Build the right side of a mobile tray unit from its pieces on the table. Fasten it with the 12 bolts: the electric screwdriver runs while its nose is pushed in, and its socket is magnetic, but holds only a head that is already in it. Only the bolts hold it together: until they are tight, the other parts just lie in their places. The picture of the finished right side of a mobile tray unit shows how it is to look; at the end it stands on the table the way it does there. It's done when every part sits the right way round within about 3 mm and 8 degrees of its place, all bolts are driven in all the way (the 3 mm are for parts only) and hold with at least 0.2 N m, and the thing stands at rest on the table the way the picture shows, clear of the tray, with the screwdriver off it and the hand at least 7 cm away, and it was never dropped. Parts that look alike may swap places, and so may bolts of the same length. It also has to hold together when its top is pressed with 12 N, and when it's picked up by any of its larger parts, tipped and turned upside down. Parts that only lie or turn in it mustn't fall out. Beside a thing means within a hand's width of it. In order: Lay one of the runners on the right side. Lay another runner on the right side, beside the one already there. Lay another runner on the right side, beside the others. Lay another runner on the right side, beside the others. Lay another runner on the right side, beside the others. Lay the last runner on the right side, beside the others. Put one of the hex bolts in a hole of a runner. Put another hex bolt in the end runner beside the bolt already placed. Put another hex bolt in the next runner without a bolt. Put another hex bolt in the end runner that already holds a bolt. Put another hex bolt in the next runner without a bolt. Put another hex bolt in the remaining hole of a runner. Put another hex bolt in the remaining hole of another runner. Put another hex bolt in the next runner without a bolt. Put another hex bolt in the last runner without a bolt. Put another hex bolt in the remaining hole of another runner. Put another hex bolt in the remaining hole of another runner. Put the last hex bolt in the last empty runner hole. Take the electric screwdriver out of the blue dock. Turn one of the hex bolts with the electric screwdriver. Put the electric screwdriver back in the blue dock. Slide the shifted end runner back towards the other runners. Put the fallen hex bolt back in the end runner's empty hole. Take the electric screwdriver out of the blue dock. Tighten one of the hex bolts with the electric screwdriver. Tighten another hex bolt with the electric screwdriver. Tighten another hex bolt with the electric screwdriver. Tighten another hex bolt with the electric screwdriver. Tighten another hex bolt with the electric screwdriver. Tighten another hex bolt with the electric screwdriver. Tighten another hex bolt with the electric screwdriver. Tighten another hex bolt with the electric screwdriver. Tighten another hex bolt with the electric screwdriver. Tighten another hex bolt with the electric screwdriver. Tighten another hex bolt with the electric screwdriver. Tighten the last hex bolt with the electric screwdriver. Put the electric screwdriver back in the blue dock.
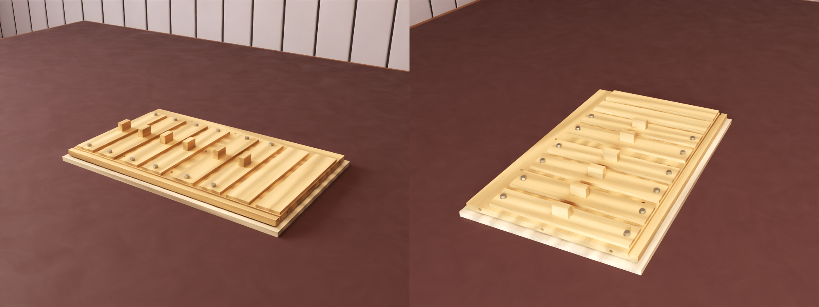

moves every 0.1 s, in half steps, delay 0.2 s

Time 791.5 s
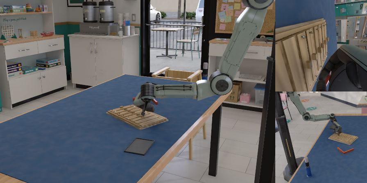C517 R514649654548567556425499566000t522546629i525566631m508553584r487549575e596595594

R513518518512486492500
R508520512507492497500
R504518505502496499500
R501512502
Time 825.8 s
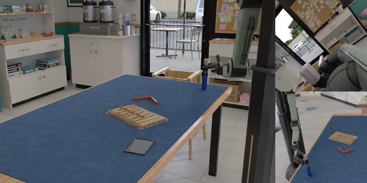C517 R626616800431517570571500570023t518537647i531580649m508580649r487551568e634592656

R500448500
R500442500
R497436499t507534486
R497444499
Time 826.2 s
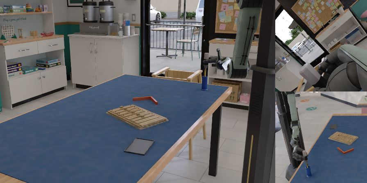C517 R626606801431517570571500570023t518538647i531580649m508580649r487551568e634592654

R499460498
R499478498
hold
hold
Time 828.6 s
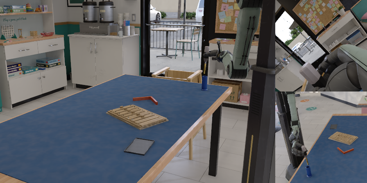C517 R626595800431517570571500570023t520537647i530580649m507579649r487551568e634593654

Rt505534486
hold
hold
hold
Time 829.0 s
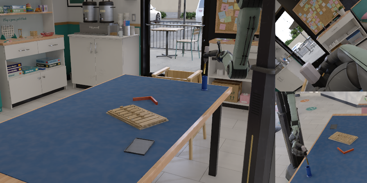C517 R626595800431517570571500570023t520537647i529580649m507579649r487551568e634593654

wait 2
R496498497
R489498490500496500500
R476502478500492500500
R459506466502488499500
R445508455502486499500
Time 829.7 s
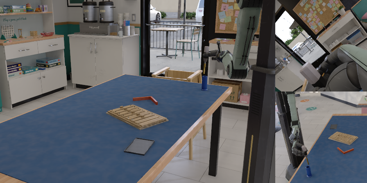C517 R624595800430517569570500571023t520537647i529580649m507579649r487551568e634593653

R435508447500482500500
R428508441500480500500t505534487
R423506441502478499500
R423506441502478499500i499481494
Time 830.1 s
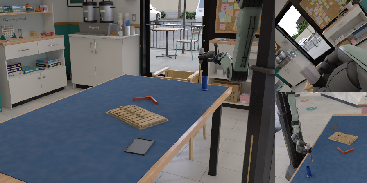C517 R613597790423517562563499578023t520537647i529580649m507579649r487551568e632595646

R422506440500478500500
R421508438500478500500t504534486
R422510440500478500500
R423510441500478500500
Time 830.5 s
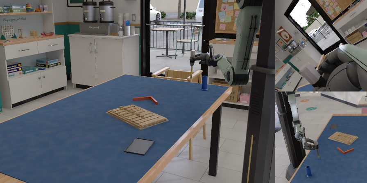C517 R595599777415517549550499587023t520537648i530580649m507579649r487551568e629598637

R421508442502478499500
R421508442502478499500
R423508441500478500500
R424508443501478502500
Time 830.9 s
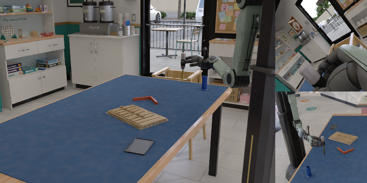C517 R577601764408518535535498594023t519537648i530580649m507579649r487551568e628599630

R422510444500478500500
R420510443500478500500m500483492
R418510440502478499500
R420512439502478499500
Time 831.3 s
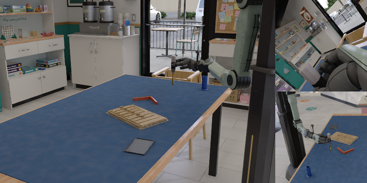C517 R559604751404518520520497598023t519537648i530580649m507579649r487551568e627600626

R425510441500478500500
R428510441500478500500t505534486
R427510444500478500500
R425508445500478500500
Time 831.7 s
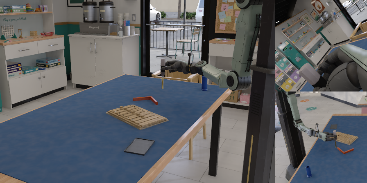C517 R540606737402519504504497600023t519537648i531580649m508579649r487551568e626600624

R422508444502478499500
R422508444502480499500t506534486
R425510445500480500500
R424508443500478500500
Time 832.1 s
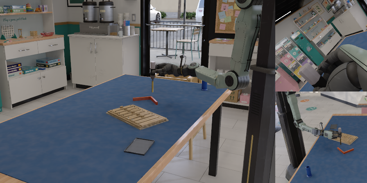C517 R523608725403519488487496599023t519537648i531580649m508579649r487551568e624599626

R421508442500478500500
R422510444502480499500
R428514448502482499500
R441516455500484500500
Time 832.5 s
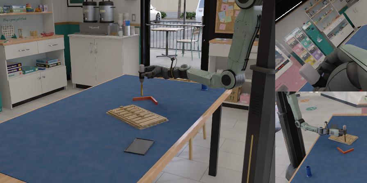C517 R505611712406519473471496596023t520537648i531580649m508579648r487551568e619599629

R458518467500488500500
R473518480500492500500
R487512491
R496508497
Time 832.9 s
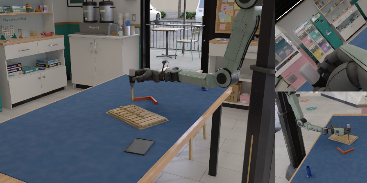C517 R492615701410519462460495592023t520537648i531580649m508579648r487551568e613597633

R500504500
hold
hold
hold
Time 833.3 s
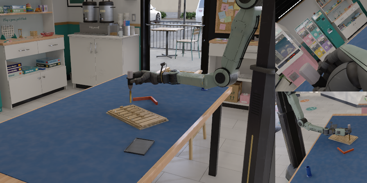C517 R490617700410519460459495591023t520537648i531580649m508579648r487551568e612597634

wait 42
Rt504535485i498483495m499485494
R501506497
R500516496
R500518496m499484493
R500512500i498482494
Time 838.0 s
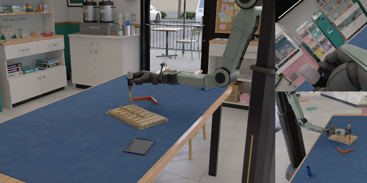C517 R490618700410519460459495591023t519538647i531580650m508580649r487551568e612597634

R500506500
hold
R502502499
hold
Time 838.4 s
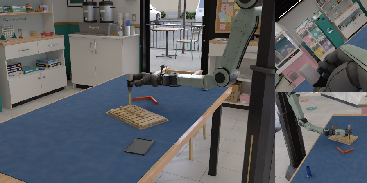C517 R490620700410519460459495591023t519538647i531580650m508580649r487551568e611597634

hold
hold
hold
hold
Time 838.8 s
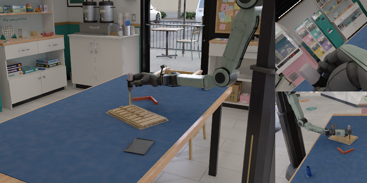C517 R490620700410519460459495591023t519538647i531580650m508580649r487551568e612597634

R500500500
hold
R501498497
R503498492
R502502495
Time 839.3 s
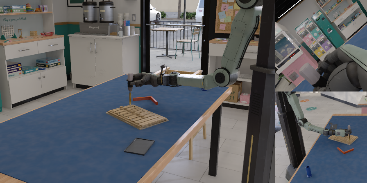C517 R490620700410519460459495591023t519538647i531580650m508580649r487551568e612597634

R501506497
hold
R500506500
hold
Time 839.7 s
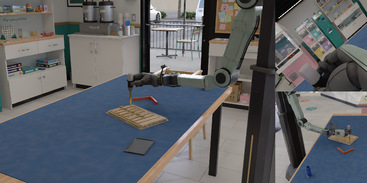C517 R490620699410519460459495591023t519538647i531580649m508580649r487551568e612597633

hold
hold
hold
hold
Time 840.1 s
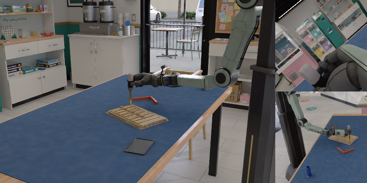C517 R490620699410519460459495591023t519538647i531580649m508580649r487551568e612597633

hold
R500502500
R501500497
R502500495
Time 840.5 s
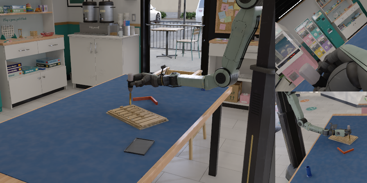C517 R490620699410519460459495591023t519538647i531580649m508580649r487551568e612597633

R504502494
R502506495
R501510497
hold
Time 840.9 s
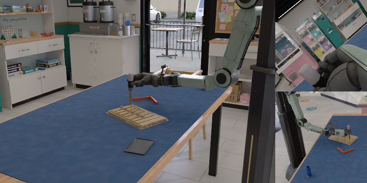C517 R491620698410519460459495591023t518538647i531580649m508580649r487551568e613597632

hold
hold
hold
hold
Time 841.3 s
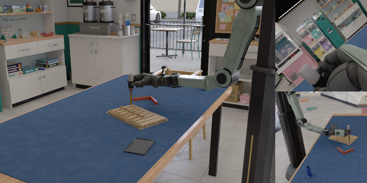C517 R491621698410519460459494591023t519538647i531580649m509580649r487551568e613597632

hold
hold
R501502502
R501506502
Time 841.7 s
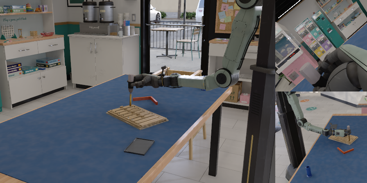C517 R491621697410519460459495591023t519538647i531580649m508580649r487551568e613597632

R500508500
R500508500
R500508500
R500510500
